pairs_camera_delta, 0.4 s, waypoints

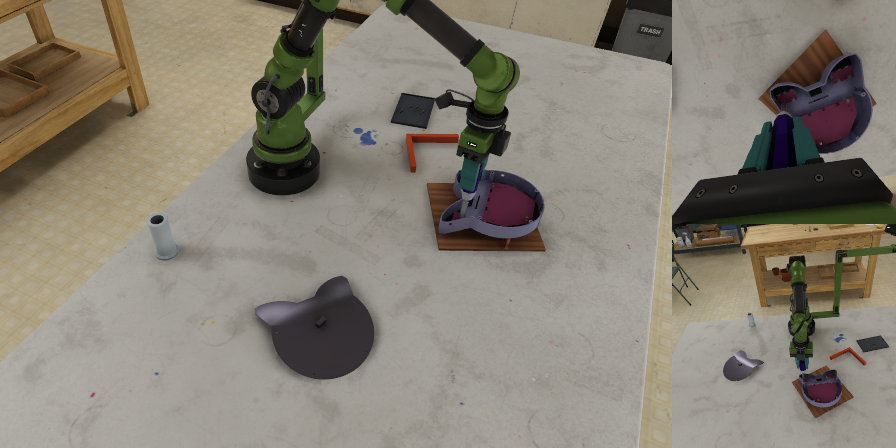R 258 -88 1025, -1 71 70, 55 -58 60, 28. Camera 811, 1 -71 -70

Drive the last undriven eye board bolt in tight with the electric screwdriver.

position x=+0 y=+2 z=+3 rotation rx=+0.0 ry=+0.2 rz=-0.1 grip=-28
